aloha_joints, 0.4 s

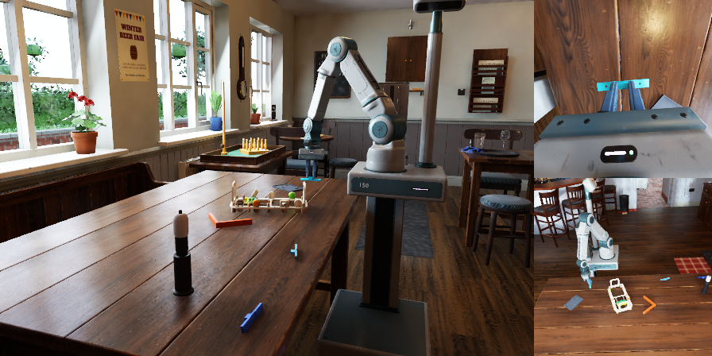R joints 116 30 -1 131 18 25 43, -77 -331 100, 14 2 -99, 7 -100 -1, 17. Torso joints 539. Base. Camera 1695 92 444, -92 -33 -19, -34 94 0
[2.026, 0.527, -0.014, 2.280, 0.308, 0.430, 0.745, 0.16, 0.539, 0.000, 0.000, 0.000]

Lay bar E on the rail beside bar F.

[1.605, 0.497, -0.169, 2.284, 0.437, 0.378, 1.386, 0.12, 0.539, 0.000, 0.000, 0.000]
